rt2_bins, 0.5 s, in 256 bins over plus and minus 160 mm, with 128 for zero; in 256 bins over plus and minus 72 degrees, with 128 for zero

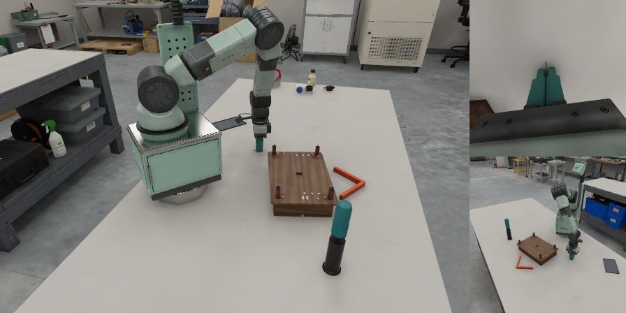R -87 385 13, 0 0 -100, -90 44 0, 6. Camera 920 -245 697, -76 39 -52, 46 89 -2

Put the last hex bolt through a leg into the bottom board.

0 127 128 128 128 128 128 201
